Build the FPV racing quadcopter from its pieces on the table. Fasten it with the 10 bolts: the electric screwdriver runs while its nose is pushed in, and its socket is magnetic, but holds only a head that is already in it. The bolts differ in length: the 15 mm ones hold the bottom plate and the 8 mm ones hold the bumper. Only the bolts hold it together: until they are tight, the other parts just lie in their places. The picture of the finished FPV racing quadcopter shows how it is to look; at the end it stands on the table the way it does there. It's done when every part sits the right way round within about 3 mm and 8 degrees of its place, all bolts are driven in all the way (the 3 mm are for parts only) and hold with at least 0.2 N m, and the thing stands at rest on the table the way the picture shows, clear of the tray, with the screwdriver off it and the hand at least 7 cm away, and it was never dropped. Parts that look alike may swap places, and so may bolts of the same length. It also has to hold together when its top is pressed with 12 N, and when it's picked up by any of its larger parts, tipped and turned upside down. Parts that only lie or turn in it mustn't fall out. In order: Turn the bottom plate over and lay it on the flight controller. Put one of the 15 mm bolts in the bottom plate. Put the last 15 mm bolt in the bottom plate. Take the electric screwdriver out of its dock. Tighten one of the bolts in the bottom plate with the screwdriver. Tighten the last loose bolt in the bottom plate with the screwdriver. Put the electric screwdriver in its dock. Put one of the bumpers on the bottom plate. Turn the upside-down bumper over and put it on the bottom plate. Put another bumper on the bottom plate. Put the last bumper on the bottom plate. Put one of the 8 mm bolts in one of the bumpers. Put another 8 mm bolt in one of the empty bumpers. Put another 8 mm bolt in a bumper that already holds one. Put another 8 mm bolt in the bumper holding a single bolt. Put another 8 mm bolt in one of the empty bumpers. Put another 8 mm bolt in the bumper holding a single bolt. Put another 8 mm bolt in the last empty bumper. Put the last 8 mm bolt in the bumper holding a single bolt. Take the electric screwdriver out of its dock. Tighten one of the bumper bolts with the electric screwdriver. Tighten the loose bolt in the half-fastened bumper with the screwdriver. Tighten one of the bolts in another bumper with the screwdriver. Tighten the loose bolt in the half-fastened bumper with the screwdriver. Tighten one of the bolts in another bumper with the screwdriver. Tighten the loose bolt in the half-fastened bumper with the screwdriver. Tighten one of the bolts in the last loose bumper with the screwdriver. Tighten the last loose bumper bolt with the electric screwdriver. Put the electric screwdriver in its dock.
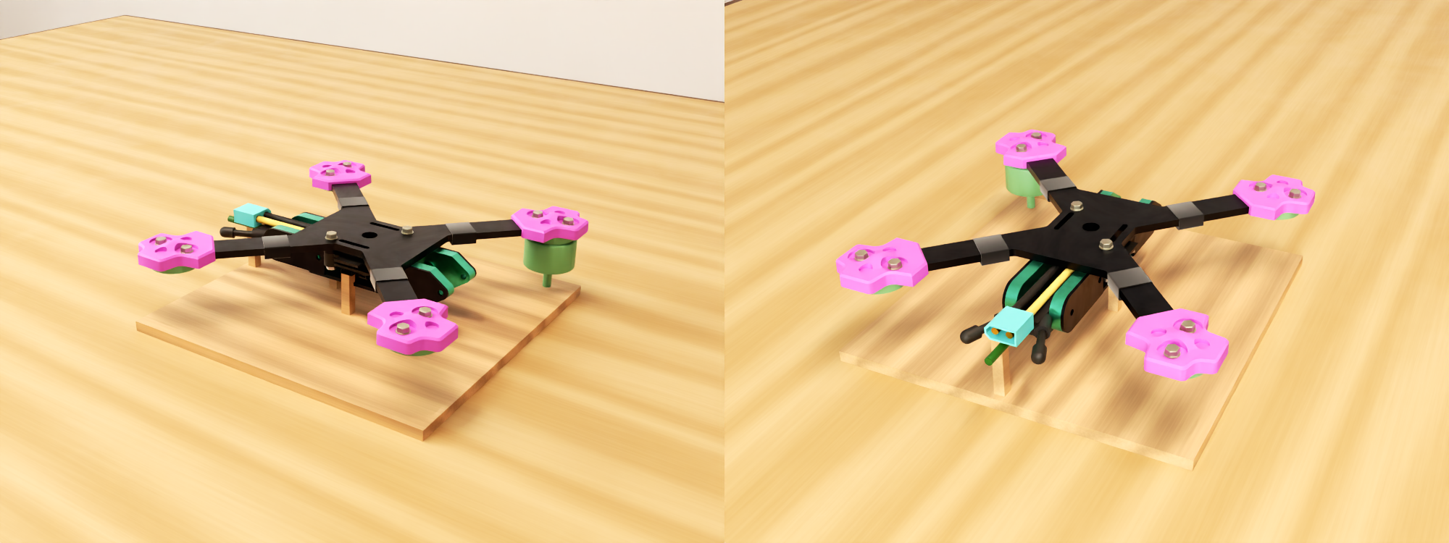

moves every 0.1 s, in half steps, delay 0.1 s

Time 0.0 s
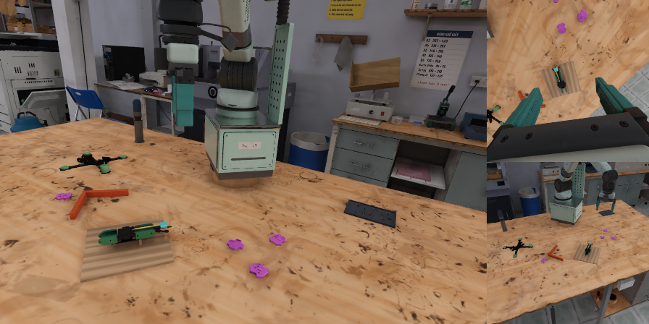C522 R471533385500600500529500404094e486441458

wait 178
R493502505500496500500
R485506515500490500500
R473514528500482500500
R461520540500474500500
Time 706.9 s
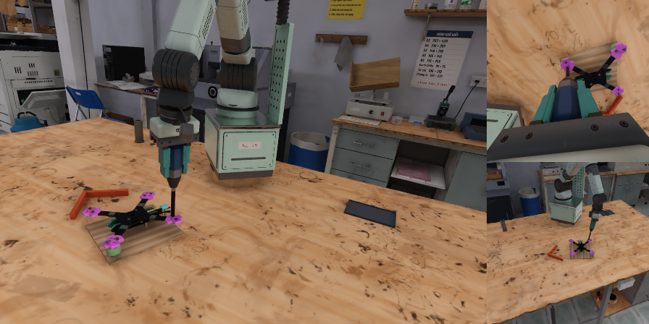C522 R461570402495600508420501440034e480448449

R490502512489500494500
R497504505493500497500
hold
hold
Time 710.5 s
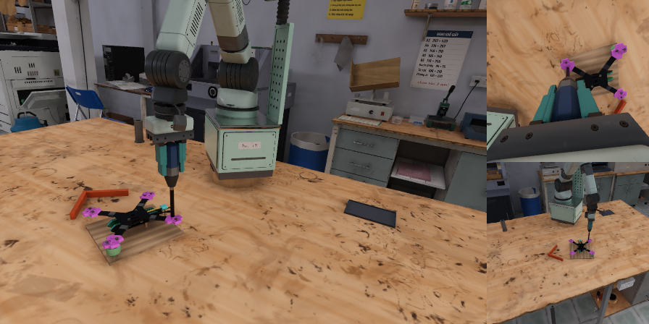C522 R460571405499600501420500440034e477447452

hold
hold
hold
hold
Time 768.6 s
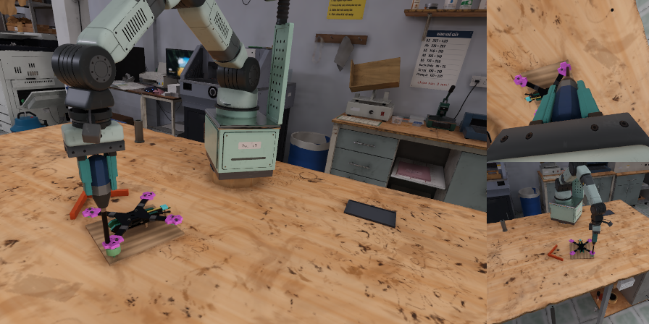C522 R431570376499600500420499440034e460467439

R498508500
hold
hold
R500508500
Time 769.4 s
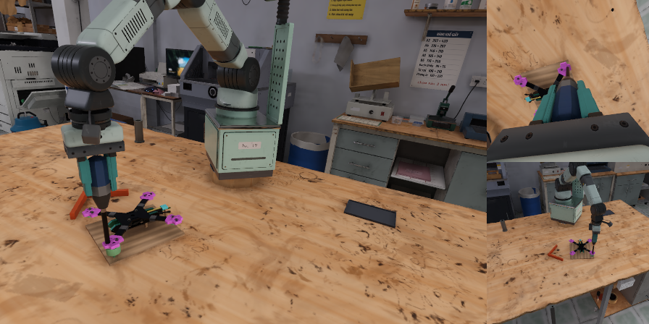C522 R431571376500600500420500440034e460467439

hold
hold
hold
R500506500
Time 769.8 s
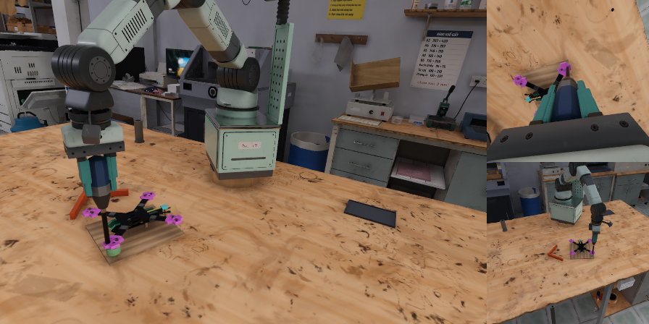C522 R431571376499600500420500440034e460467439

hold
hold
hold
hold
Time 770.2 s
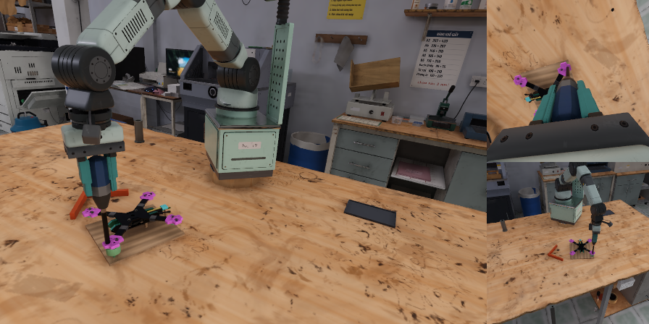C522 R431571376499600500420499440034e460467439

hold
hold
hold
hold
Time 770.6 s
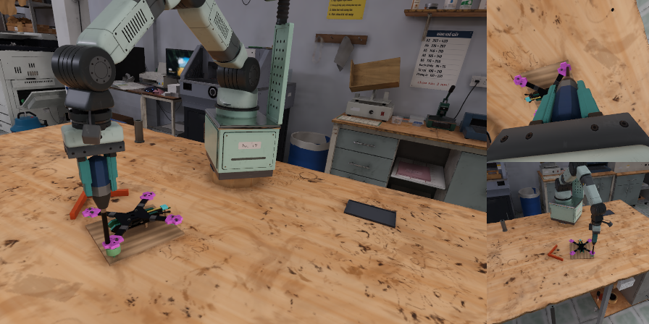C522 R431571376499600500420499440034e460467439

hold
hold
hold
hold
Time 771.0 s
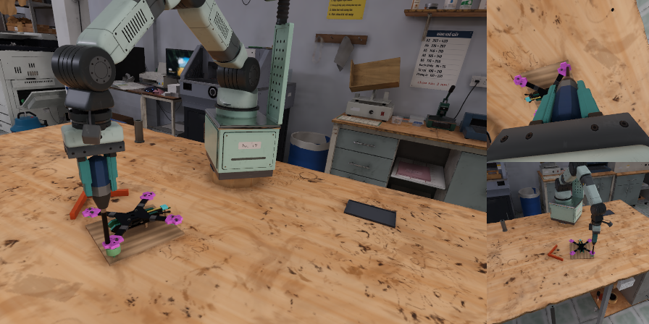C522 R431571376499600500420499440034e460467439

hold
hold
hold
hold
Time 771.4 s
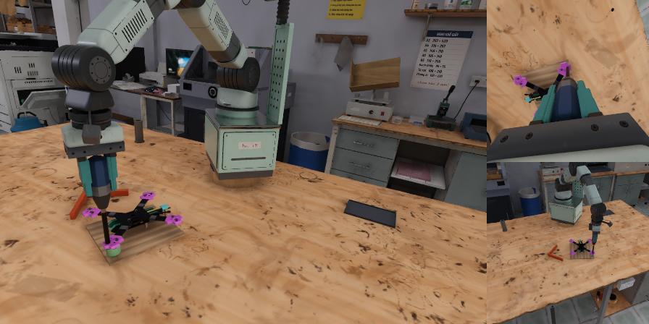C522 R431571376499600500420499440034e460467439

hold
hold
hold
hold
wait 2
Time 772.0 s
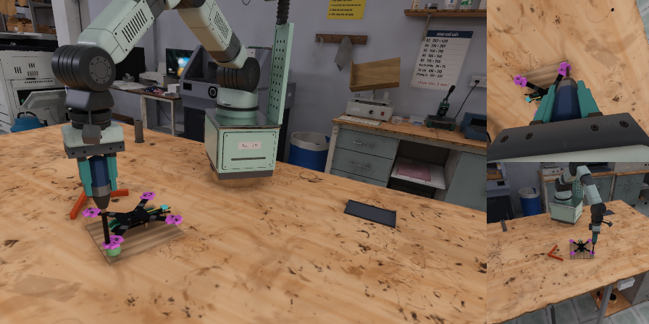C522 R431571376499600500420499440034e460467439

hold
hold
hold
hold
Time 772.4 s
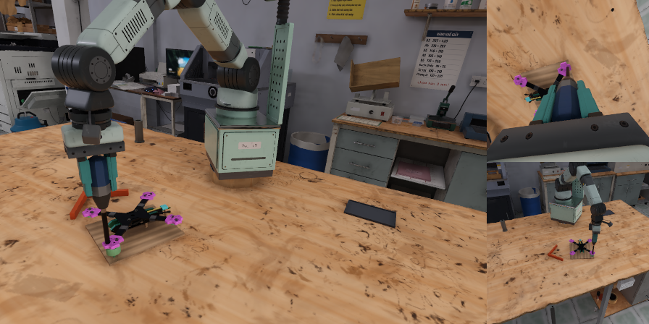C522 R431571376499600500420499440034e460467439

hold
hold
hold
hold
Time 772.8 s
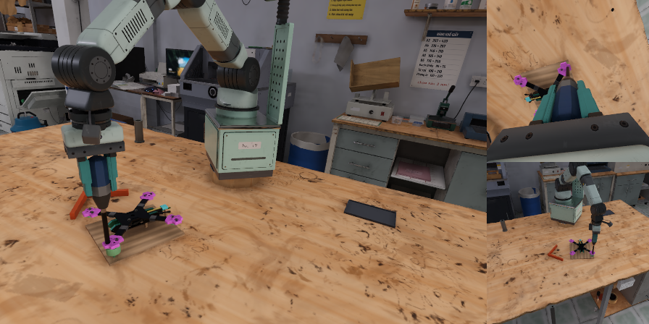C522 R431571376499600500420499440034e460467439

hold
hold
hold
hold
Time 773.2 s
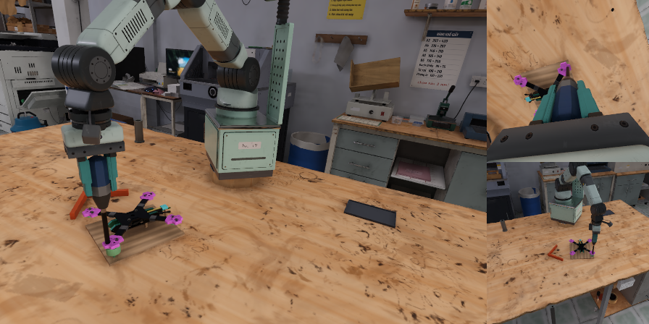C522 R431571376499600500420499440034e460467439

hold
hold
R496506503497500496500
R491506504496500491500
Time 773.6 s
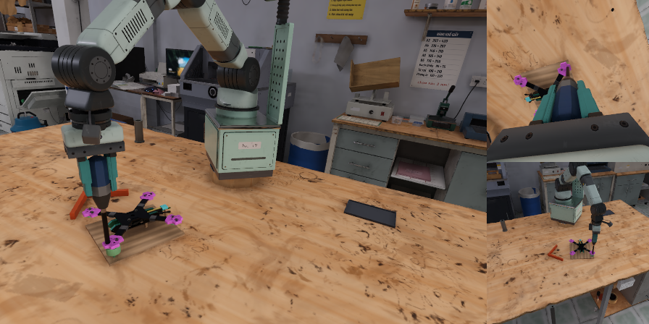C522 R431571376499600500420500440034e460467439

R483506507493500483500
R478504511490500480500
R476506513487500478500
R474506513487500476500
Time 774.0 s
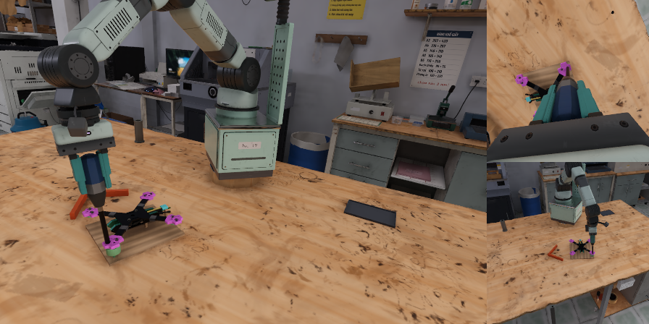C522 R427571378514599493420507440034e450469444

R474508513487500476500
R476510513489500476500
R476512513489500476500
R476512513489500476500
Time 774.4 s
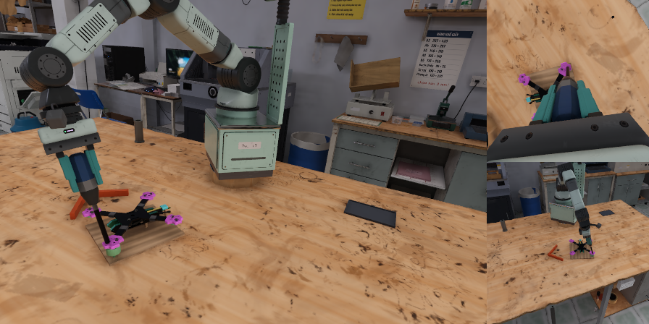C522 R422572380528595486422514439034e441472449

R478512513489500478500
R484510509492500481500
R491506504496500489500
hold
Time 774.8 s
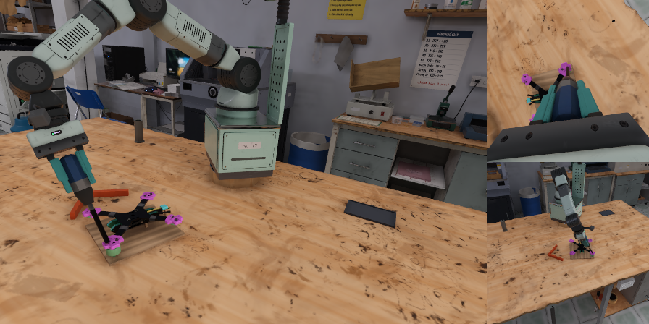C522 R418574383542588479424521438034e432478454

R500498500500500498500
R500492500
R499484504500500500500
R496472509503498504500
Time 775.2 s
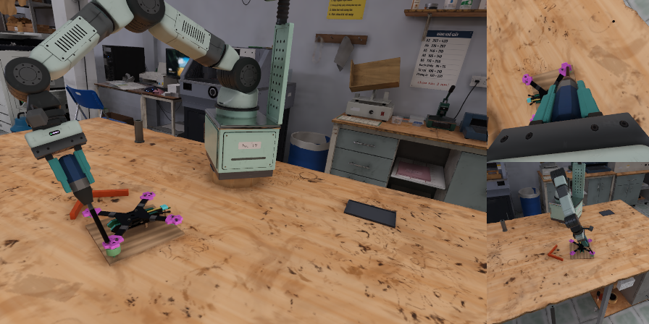C522 R418573383542588479424521438034e430479455

R488462523506500511500
R482454534510500520500
R478456545513500526500
R477462549514500530500
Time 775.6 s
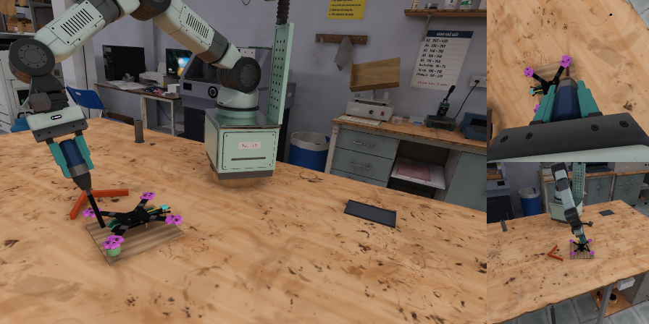C522 R415566388533593483423517439034e434472456

R478478551516500529500
R480492551516500529500
R482504551516500529500
R483512548514500528500
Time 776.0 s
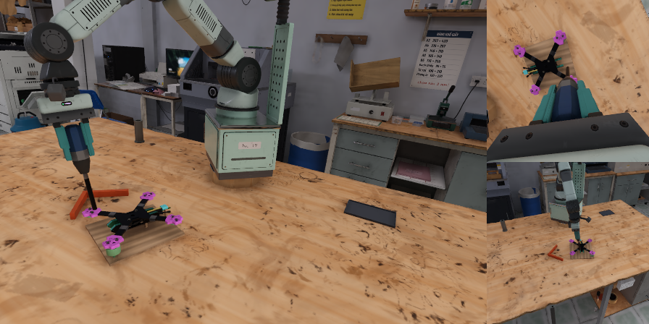C522 R411562399513599494420507440034e443461458

R487516535510498520500
R491514524507498515500
R496508513
R499502504
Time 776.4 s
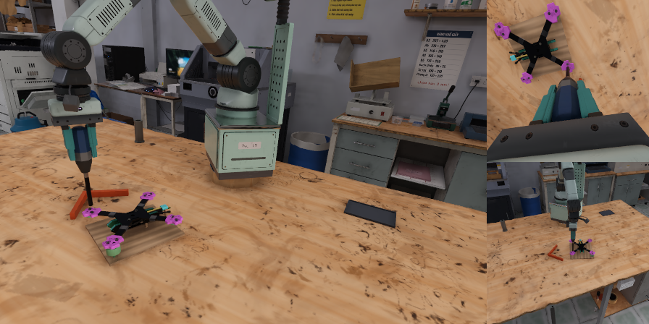C522 R408566405499600500420500440034e449457457

hold
hold
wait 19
R502498498502500502500
R506500491507500505500
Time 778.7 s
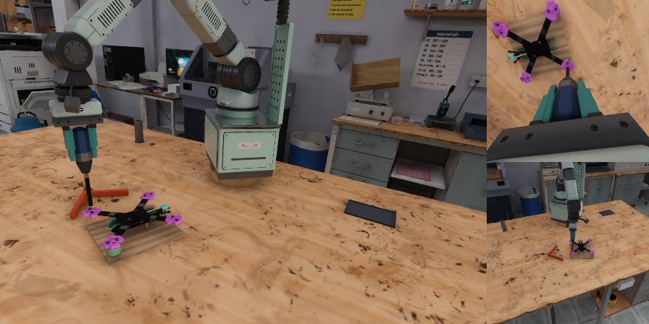C522 R408566406499600500420500440034e449457457

R516502480512500510500
R526508468520500516500
R531512461524500520500
R529514463524500518500
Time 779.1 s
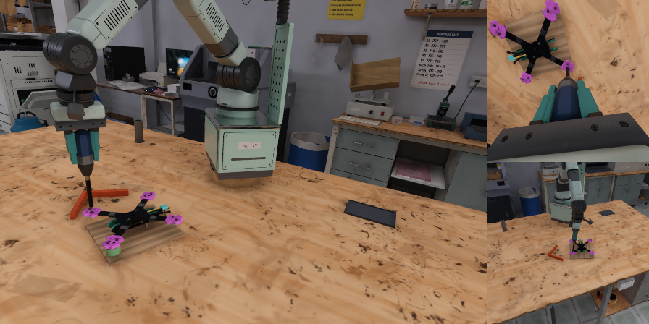C522 R411567402493599509420499440034e454459450

R521512473517500515500
R511510485510500510500e513520475
R504510497
R499510504
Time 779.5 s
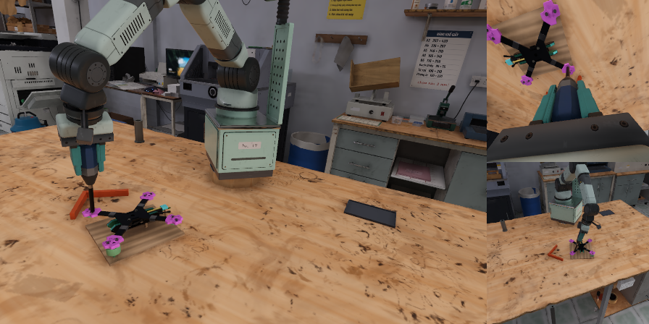C522 R416570396482596522420499440034e461465440

R498508502
R500506502
hold
R497502505495500495500
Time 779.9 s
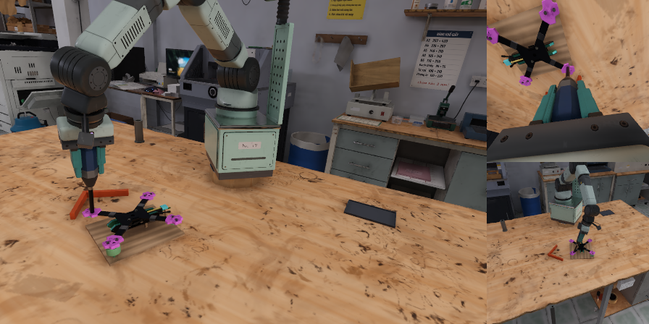C522 R415571397481596522420498440034e461465440

R492500510490500492500
R487500517485500487500
R484500522483500485500
R482500524480500484500
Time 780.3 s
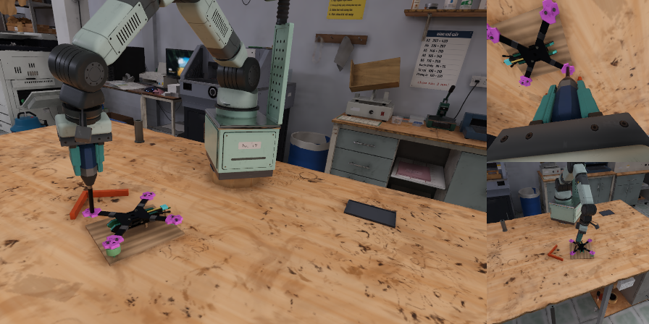C522 R413570399488598515420499440034e455462446

R482500524481500486500
R486502519485500487500
R489506515490500492500
R493508507495500495500
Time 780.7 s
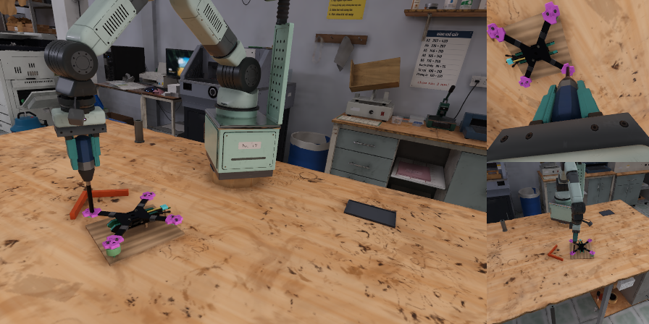C522 R410570403498600502420500440034e449460454

hold
hold
hold
hold
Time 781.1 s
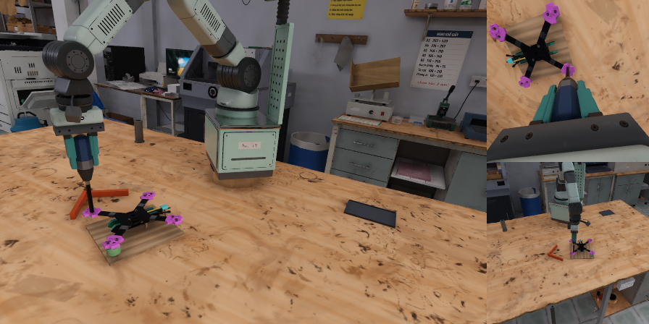C522 R409570403499600501420500440034e448460455

hold
hold
hold
hold
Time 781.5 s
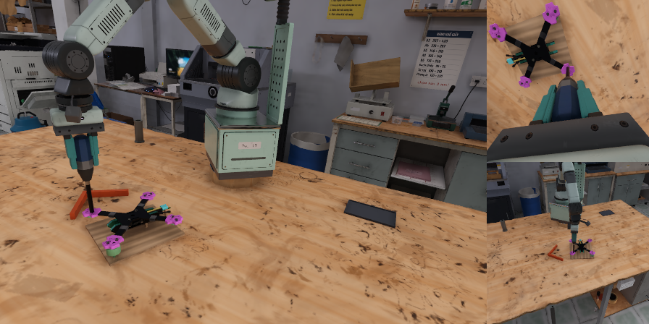C522 R409570404499600501420500440034e448460455

hold
hold
hold
hold
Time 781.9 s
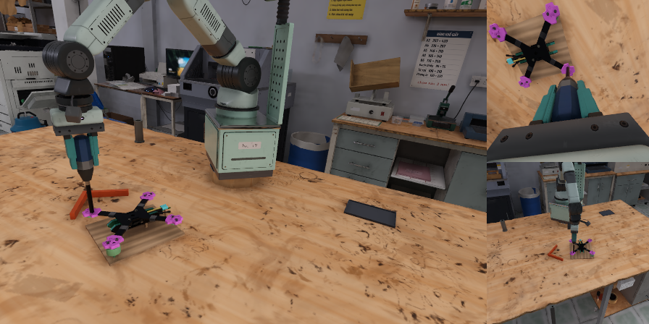C522 R409570404499600501420500440034e448460455

hold
R500506500
R500508500
hold
